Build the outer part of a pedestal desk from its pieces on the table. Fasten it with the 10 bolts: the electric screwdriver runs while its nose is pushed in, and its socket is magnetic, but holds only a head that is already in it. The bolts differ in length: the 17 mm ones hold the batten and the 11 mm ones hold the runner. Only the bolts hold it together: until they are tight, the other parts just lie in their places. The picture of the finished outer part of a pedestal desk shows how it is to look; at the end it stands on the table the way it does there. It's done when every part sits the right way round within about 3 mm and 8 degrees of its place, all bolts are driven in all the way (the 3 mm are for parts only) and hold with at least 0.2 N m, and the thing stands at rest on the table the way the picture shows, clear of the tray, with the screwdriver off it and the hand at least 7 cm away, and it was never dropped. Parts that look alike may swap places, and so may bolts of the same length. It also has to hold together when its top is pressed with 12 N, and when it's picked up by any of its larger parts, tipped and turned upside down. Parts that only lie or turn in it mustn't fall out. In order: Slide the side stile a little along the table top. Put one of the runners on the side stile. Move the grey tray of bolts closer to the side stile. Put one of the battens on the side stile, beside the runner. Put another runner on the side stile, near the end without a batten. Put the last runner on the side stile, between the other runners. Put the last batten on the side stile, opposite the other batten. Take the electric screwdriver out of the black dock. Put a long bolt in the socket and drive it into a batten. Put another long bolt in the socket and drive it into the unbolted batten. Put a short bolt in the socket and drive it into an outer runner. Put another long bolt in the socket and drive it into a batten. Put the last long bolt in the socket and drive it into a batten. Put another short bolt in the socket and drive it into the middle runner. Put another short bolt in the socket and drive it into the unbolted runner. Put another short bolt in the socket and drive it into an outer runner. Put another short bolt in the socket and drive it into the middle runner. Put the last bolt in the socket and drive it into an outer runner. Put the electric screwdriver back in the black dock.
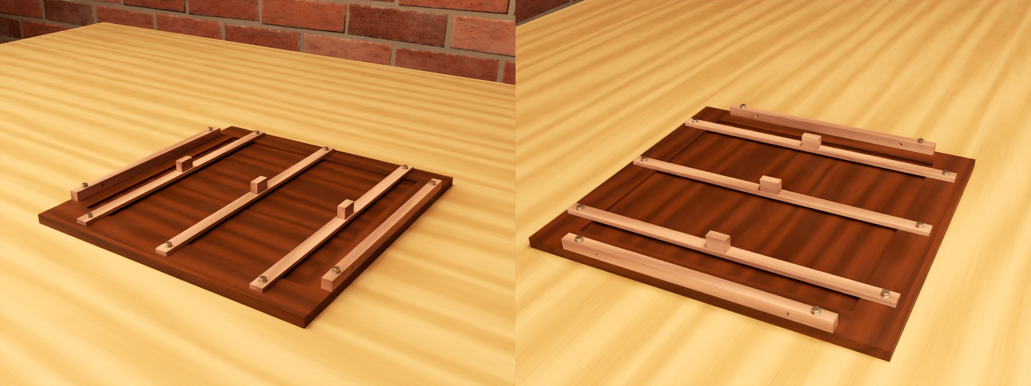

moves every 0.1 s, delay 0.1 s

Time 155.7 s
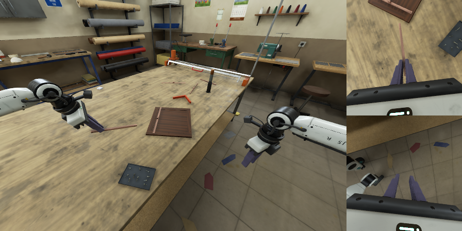C539 R588621319501600504590497544035e624544254 L414606349514594531554519418008e370537263

L552495493516518498500
L552498491517517499500
L551496492518516500500
L545496492516514501500
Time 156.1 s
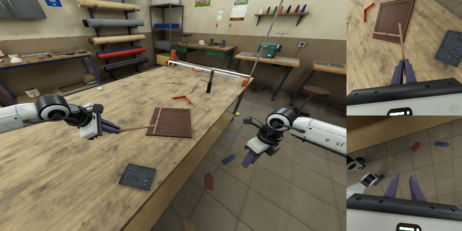C539 R588622319501600504590497544035e624546254 L434605348524585547534537414008e369539259

L536497493512510500500
L523499496507506500500
L509500499503503500500
L501500500
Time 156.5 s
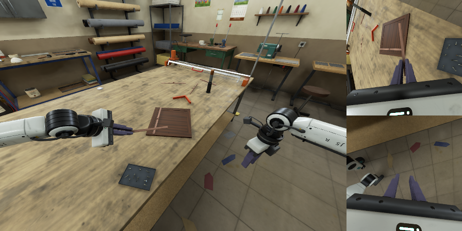C539 R588622319501600504590497544035e624546254 L450604346532575558520554418008e369540261

hold
hold
L500500500
R499500501 L499500500 B500500504
R496500503500499500500 L495500498500499500500 B500500512
